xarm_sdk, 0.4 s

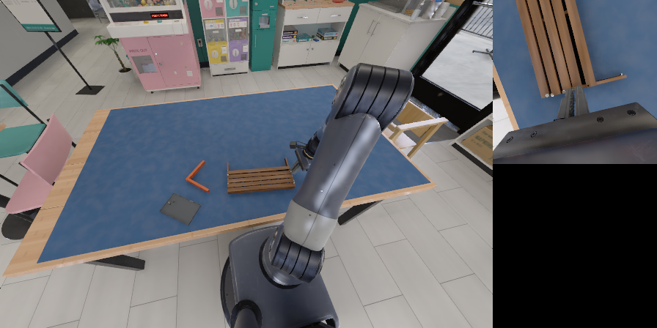R 400 -171 45, 3 33 -94, 100 -8 0, 6. Base. Camera 13 138 687, 59 -12 -80, -20 -98 0
arm.set_servo_cartesian([400.0, -171.5, 45.1, 179.7, -19.3, 85.4])
arm.set_gripper_position(48)
base.move(0.0, 0.0, 0.0)

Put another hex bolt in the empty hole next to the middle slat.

arm.set_servo_cartesian([399.5, -174.0, 43.3, 179.2, -26.7, 85.6])
arm.set_gripper_position(40)
base.move(0.0, -0.2, 0.0)
